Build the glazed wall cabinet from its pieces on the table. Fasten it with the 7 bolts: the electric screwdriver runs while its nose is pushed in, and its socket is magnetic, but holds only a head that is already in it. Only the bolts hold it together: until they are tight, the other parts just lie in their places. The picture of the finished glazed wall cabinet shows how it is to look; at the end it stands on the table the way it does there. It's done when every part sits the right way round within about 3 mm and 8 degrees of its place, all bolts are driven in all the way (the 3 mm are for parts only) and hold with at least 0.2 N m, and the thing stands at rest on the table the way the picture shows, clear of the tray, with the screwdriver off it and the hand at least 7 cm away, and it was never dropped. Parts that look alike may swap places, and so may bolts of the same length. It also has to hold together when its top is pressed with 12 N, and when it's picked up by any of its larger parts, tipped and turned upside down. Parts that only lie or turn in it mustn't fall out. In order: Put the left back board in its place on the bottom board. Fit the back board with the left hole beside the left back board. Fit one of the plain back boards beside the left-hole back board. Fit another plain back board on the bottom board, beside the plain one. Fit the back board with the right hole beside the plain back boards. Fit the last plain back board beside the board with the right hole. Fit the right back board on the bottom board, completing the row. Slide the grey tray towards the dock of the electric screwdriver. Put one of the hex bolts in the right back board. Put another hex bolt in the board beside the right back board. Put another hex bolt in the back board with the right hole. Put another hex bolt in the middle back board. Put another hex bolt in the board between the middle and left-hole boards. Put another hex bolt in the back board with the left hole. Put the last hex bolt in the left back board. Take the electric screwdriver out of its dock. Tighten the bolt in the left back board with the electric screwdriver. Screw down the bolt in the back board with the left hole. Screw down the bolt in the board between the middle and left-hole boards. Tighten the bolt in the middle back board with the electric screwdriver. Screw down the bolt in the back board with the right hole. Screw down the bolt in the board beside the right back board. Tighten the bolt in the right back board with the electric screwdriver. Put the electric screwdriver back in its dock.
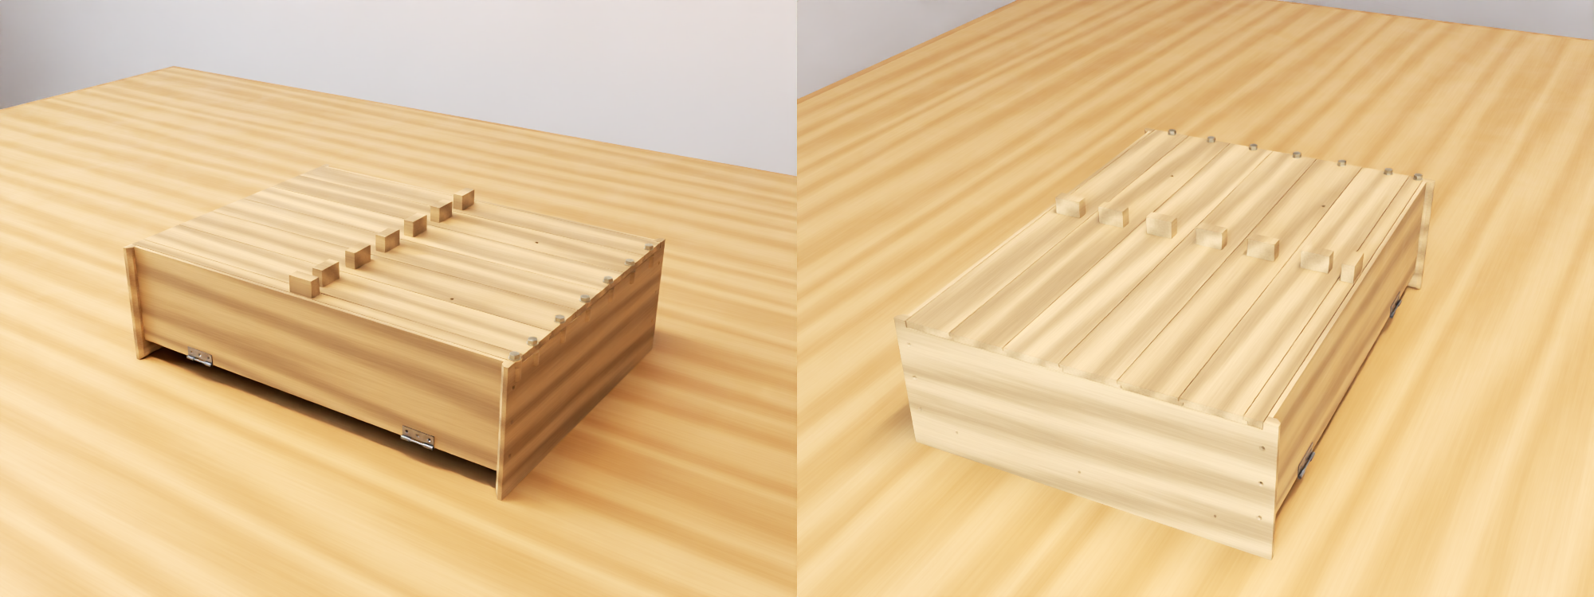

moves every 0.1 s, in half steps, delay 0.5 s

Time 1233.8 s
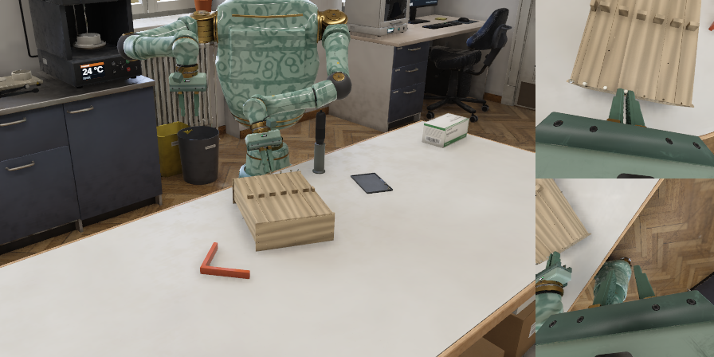C524 R440641679499600501400499500032e388595728 L504687671520584449404507474006e562627716

L501500502
hold
L502502499
hold
L500502500
L501502502
L501502502
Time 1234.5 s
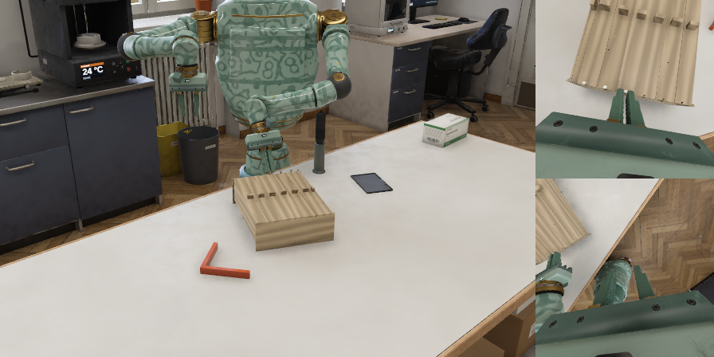C524 R440641679499600501400499500032e388595728 L504687671520584449404507474006e562627716

hold
hold
L500502500
hold
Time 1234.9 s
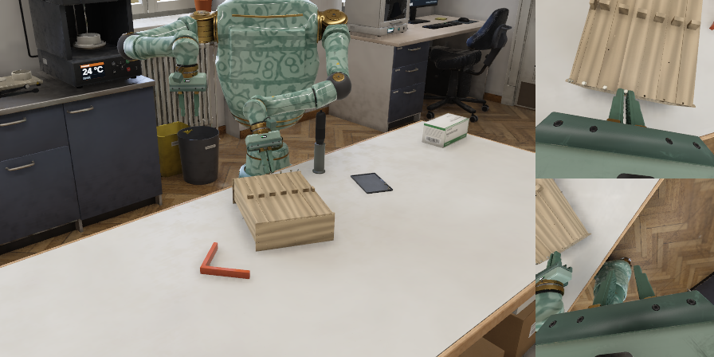C524 R440641679499600501400499500032e388595728 L504688671520584449404507474006e562627716

L501500502
hold
L499498503
L498500501
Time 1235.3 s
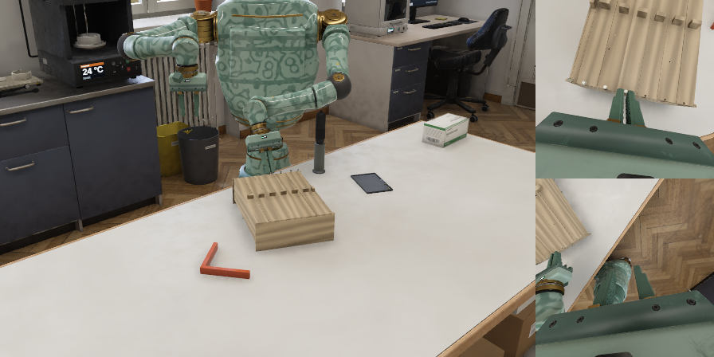C524 R440641679499600501400499500032e388595728 L504688671520584449404507474006e562628716

L499500498
hold
L501500502
hold
L501500502
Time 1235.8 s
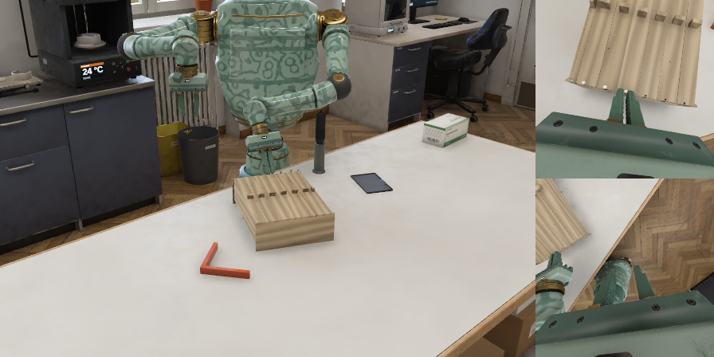C524 R440641679499600501400499500032e388595728 L504688671520584449404507474006e562628716

hold
hold
hold
hold
